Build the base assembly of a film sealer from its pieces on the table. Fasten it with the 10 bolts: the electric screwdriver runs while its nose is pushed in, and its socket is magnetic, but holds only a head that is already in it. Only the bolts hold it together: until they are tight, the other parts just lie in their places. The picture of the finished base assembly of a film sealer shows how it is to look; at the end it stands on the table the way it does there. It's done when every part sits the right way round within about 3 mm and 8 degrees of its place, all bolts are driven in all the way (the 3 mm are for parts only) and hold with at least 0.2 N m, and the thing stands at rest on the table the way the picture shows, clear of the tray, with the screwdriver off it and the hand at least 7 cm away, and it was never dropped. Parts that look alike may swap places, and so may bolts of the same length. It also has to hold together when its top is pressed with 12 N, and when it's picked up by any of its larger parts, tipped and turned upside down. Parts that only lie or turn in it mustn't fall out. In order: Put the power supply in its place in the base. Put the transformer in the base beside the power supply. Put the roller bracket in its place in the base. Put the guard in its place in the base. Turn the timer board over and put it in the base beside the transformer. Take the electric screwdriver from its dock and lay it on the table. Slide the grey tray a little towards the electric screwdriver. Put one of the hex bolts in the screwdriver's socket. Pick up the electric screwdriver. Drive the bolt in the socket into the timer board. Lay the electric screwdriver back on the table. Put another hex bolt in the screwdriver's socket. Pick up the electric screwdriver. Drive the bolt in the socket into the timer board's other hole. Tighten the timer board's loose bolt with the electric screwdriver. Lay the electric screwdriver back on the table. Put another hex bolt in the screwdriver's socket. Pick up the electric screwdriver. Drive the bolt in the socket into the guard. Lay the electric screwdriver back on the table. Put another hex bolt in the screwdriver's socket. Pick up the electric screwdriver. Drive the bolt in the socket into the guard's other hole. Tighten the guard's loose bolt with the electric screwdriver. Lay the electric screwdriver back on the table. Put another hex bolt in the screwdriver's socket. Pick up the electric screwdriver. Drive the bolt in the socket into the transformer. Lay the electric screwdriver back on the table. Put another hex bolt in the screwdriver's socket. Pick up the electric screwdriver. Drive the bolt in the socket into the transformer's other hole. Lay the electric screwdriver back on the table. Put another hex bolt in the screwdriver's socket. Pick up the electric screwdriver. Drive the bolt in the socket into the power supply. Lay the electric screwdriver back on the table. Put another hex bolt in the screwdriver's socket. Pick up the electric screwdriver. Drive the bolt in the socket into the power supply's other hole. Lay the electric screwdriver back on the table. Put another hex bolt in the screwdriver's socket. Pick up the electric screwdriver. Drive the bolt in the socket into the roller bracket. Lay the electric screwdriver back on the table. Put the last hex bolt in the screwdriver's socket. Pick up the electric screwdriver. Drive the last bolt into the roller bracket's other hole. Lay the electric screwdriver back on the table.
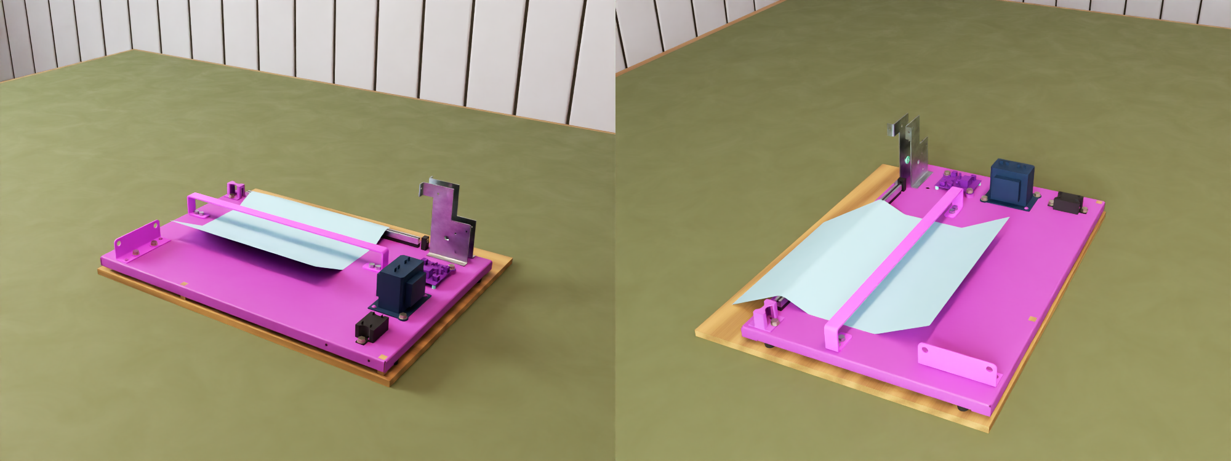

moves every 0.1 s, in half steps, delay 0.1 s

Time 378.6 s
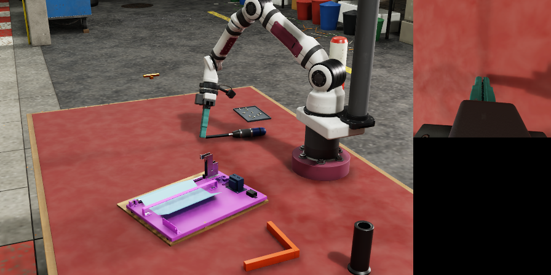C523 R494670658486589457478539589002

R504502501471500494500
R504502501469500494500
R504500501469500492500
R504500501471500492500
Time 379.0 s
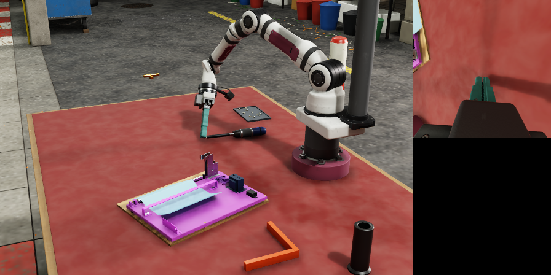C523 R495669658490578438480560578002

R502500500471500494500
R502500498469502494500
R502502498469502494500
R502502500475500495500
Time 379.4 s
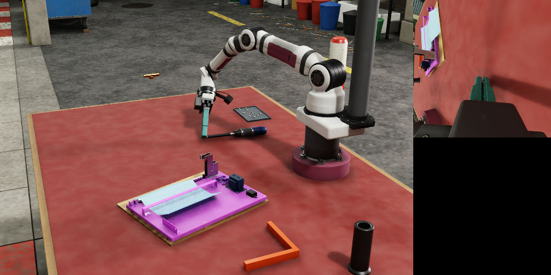C523 R495669658494561421485578561002

R502500500
R502500498504500501500
R504500501520500504500
R504500503527500506500
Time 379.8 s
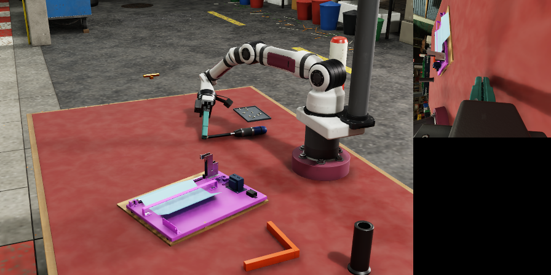C523 R496670658494559419485579559002

R502498502531500506500
R502498500529500506500
R502500500525498505500
R500500500518498504500
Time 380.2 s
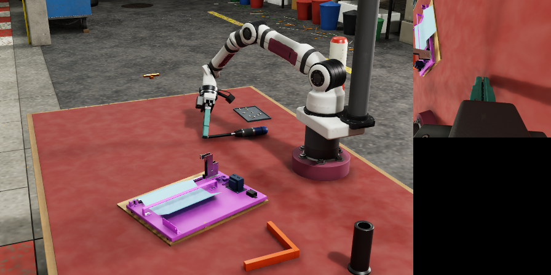C523 R496670659490574433482564574002

hold
R496498499502500500500
R494500499
R494500499
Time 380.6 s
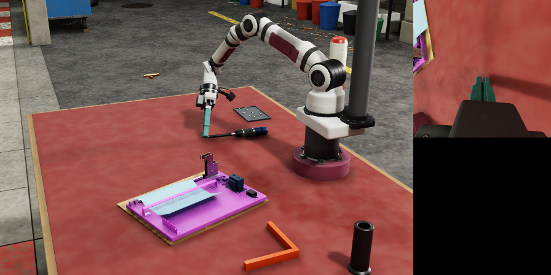C523 R496669659490578438480560578002

hold
hold
hold
hold
hold
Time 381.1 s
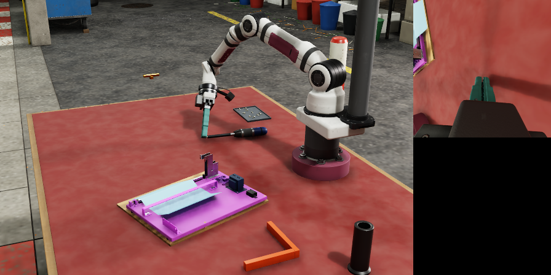C523 R495669658490578438480560578002

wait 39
R498500500500500500514
R498500500500500500508
hold
hold
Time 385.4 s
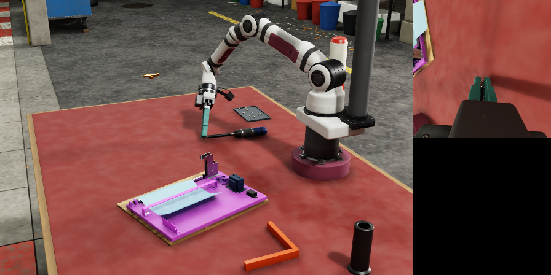C523 R495669658490578438480560578010

hold
hold
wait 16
R502498500
R502496502
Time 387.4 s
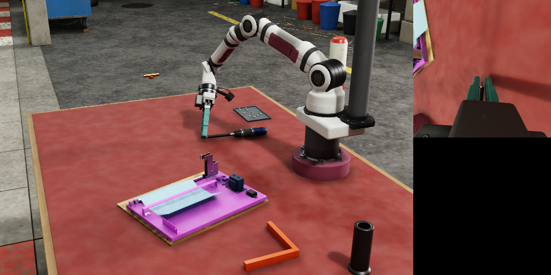C523 R495669658490578438480560578010

R501492506
R502486509500502500506
R504478509498506498500
R508472510493512494511
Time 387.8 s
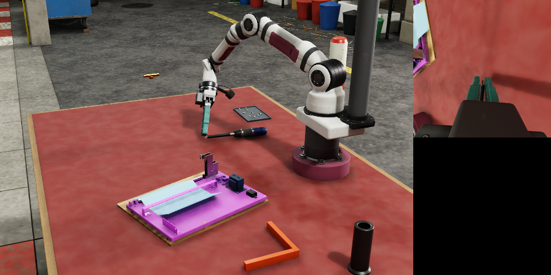C523 R496666660489578438482560578013

R512468509488520491500
R519470508484528489505
R522472504479538483500
R523476499474546478505
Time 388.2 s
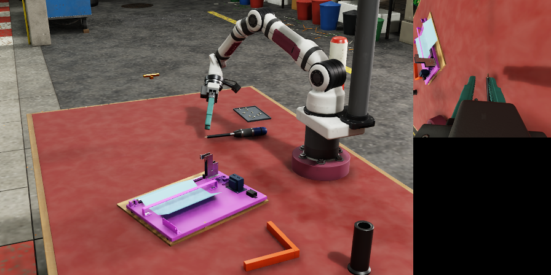C523 R499660662482571432503569572026

R523480497472550478500
R525482499470550477505
R526484501470550477500
R526486503470550477505
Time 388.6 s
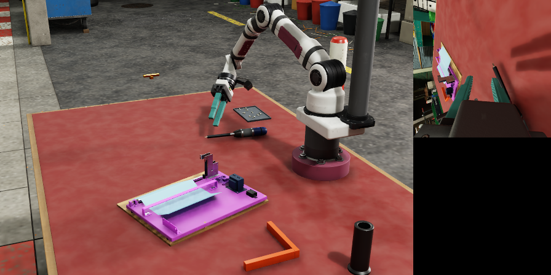C523 R504656661466561428539579548036

R524488505468550477500
R522488504468550477504
R522490502468548477500
R522494502468548477500
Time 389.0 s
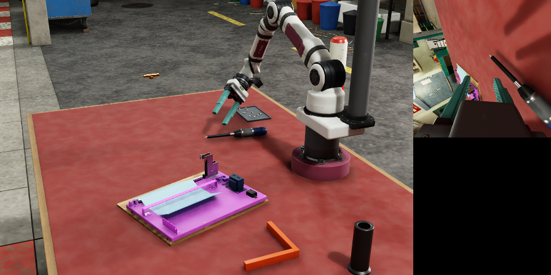C523 R509653662449551431563577510045

R522498504466548477500
R523500507466548477500
R525502507468548479500
R525504505468548479504
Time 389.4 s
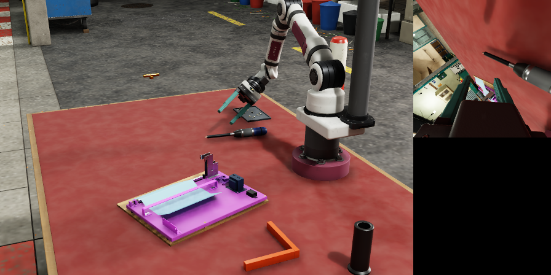C523 R514653663433545441570563467045

R524506505466548479500
R524508505464548478500
R525512505466548479497
R527514506466546479500
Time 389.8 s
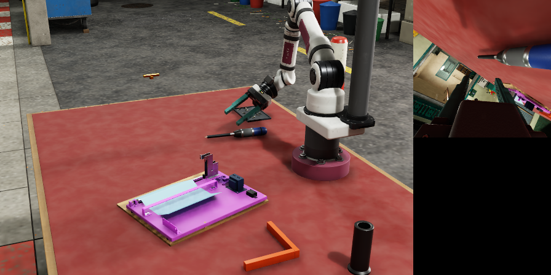C523 R520656665420543459557536426049

R528518504465546481500
R526520501465544481507
R524520501469540483500
R520518502475532485500
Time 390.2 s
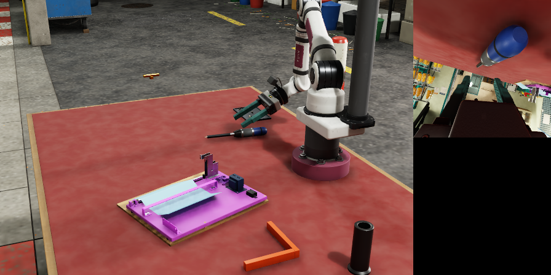C523 R525659665415544473536512407046

R514514501482524488500
R510510502489516494500
R506506501495508497500
hold
